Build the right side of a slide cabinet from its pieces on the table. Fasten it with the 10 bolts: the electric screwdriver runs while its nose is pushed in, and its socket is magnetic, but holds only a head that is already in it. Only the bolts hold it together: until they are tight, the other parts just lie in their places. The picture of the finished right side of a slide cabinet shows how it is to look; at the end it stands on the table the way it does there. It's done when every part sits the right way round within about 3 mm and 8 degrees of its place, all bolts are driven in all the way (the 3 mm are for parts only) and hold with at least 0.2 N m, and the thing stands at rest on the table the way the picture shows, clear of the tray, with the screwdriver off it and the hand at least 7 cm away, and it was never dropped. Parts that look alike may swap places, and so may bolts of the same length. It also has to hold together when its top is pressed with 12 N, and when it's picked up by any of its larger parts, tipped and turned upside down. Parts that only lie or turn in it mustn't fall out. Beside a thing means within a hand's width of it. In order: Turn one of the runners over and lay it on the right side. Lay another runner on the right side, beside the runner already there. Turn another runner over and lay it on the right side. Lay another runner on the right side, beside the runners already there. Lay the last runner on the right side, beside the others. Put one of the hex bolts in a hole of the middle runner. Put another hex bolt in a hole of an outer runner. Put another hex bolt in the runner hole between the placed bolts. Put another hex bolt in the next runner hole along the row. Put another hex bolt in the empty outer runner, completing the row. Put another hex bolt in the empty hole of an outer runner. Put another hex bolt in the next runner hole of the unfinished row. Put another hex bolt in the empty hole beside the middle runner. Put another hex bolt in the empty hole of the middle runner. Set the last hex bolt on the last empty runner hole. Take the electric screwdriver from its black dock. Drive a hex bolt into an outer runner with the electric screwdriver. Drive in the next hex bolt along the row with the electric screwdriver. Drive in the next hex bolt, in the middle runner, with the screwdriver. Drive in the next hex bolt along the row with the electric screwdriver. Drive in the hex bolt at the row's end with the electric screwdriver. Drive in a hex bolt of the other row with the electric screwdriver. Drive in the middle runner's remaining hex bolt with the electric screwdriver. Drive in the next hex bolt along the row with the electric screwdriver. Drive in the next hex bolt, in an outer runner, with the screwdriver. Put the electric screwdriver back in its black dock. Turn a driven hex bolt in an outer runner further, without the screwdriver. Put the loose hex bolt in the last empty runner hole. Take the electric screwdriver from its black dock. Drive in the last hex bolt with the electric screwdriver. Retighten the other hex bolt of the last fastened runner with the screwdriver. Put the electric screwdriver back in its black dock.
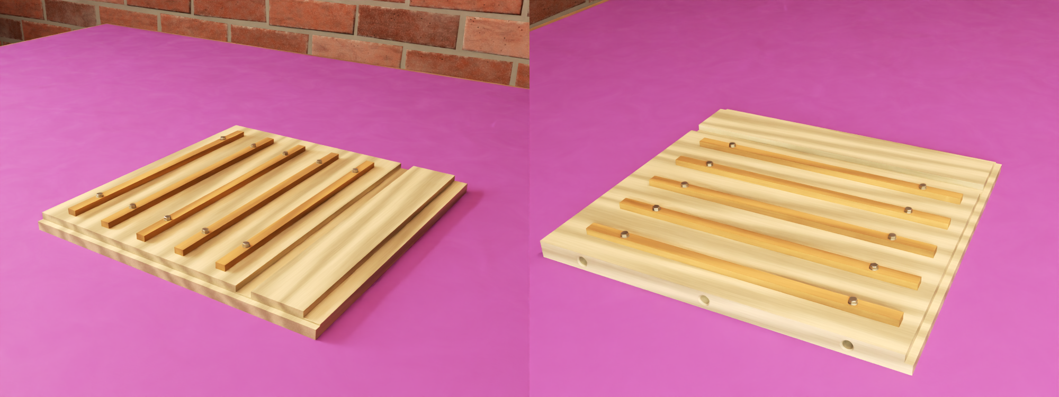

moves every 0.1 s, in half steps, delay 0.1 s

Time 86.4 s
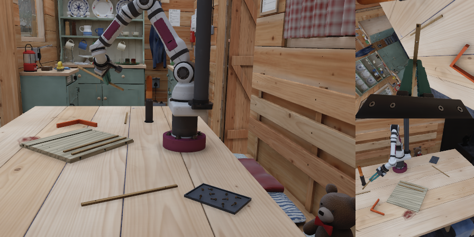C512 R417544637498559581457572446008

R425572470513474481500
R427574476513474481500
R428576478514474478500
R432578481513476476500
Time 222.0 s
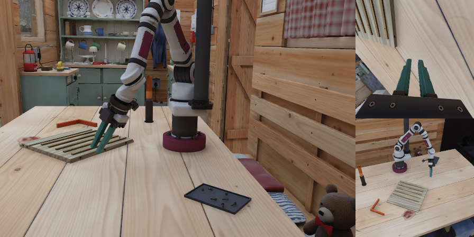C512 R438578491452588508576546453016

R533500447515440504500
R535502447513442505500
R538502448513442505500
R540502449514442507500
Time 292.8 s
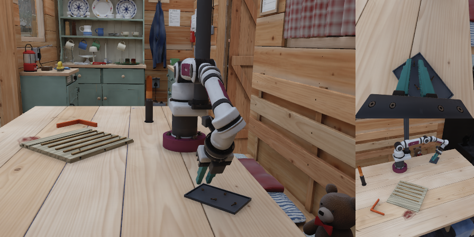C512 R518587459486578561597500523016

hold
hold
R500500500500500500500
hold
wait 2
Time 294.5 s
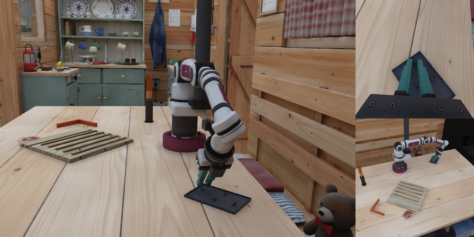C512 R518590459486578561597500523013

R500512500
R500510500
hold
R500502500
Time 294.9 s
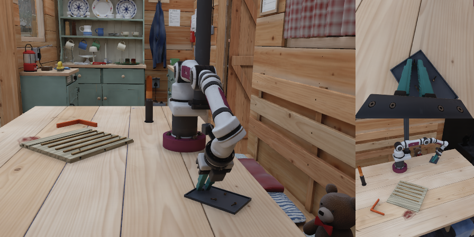C512 R518592459485578561597500524013

R500502500500500500487
hold
hold
hold
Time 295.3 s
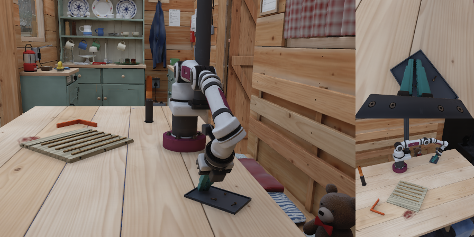C512 R518592459485578561597500524006

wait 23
R499498498
R497494499
R488488503497502499500
R474484505494506496500
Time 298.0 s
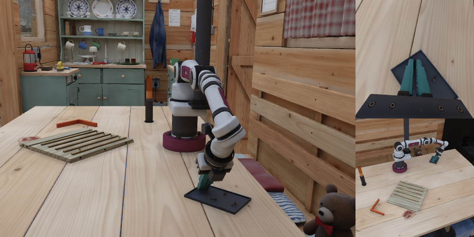C512 R518591459485578560597500524006

R454480510489512494500
R434476515483516492500
R417474520481520491500
R408476524478522490500
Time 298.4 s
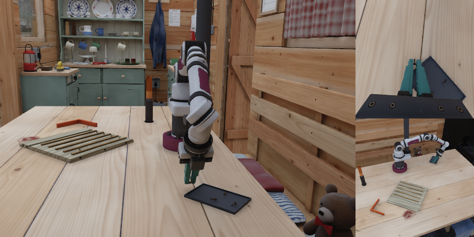C512 R507587461495584553599496515006

R404478531476522491500
R406478534474520492500
R407476538473518495500
R408478540473518495500
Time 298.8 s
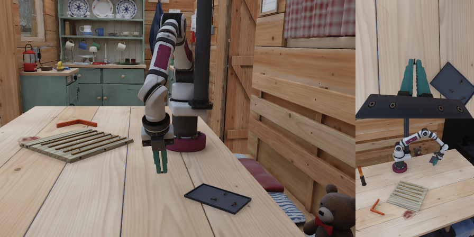C512 R485582468510593534599490499006

R410480543472518497500
R410482548472516497500
R411482551471514500500
R413482555470514503500
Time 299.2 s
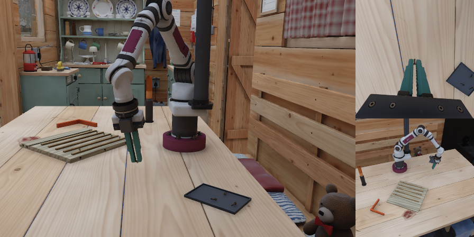C512 R467579478516598512598485489006

R414484561469514505500
R417486564469514505500
R417490564470514507500
R417492564471514509500
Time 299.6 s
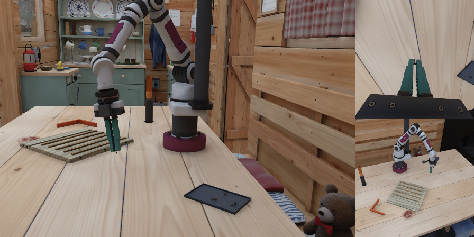C512 R450576490513598487597484482006

R418494566470514511500
R422496566471514513500
R423500568470514516500
R424504570473514517500
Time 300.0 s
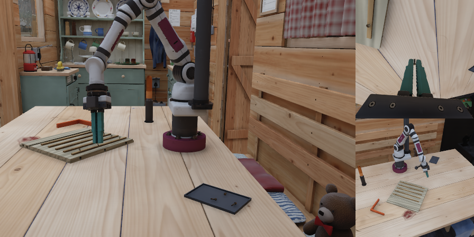C512 R436575502505594467596487476006

R424508574473514517500
R425510576473514519500
R427512571473514519500
R430516567473514519500
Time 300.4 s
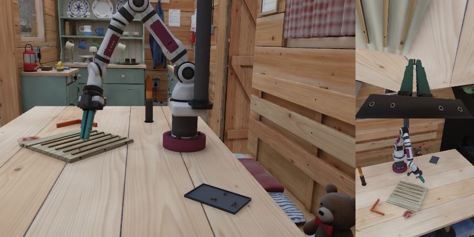C512 R420577517490585448595492469006

R440522556477512517500
R450528545482510515500
R465530529489506509500
R481528517494504505500
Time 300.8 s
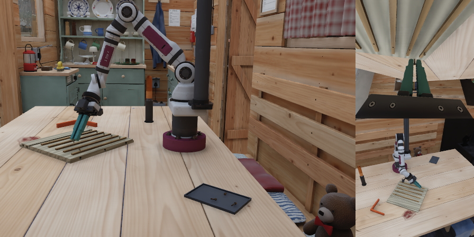C512 R409582528478575437593495462006

R493520508
R497512503
R500506500
hold
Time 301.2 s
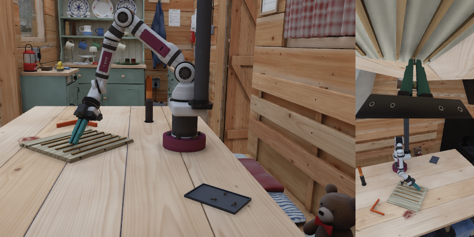C512 R408585529476573436592496461006

hold
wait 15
R498502501
hold
R498502501
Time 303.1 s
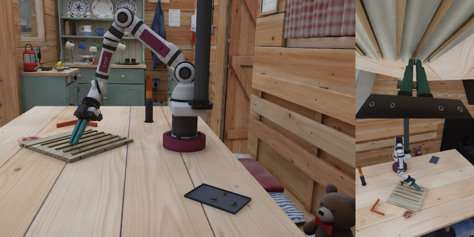C512 R408586529476573436592496461006

R500502500
R500504500
hold
R498502501
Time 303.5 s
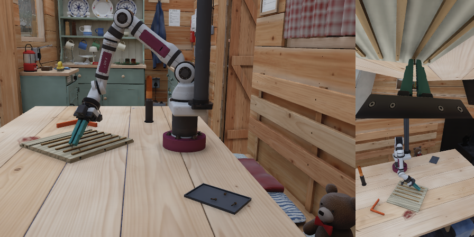C512 R408586529476573436592496461006

R500502500
R500504500
hold
R500502500
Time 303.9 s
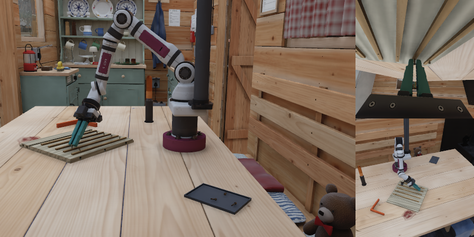C512 R407587529476573436592496461006

R500502500
R500504500
hold
hold
hold
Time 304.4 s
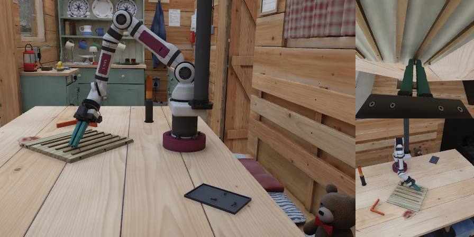C512 R407588529476573436592496461006

hold
hold
hold
hold
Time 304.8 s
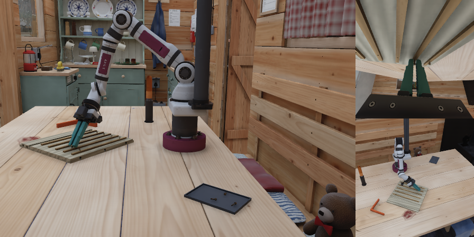C512 R407587529476573436592496461006

hold
hold
hold
hold
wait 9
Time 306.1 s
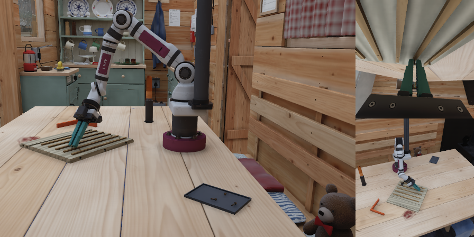C512 R407587529476573436592496461006

hold
hold
hold
hold
hold
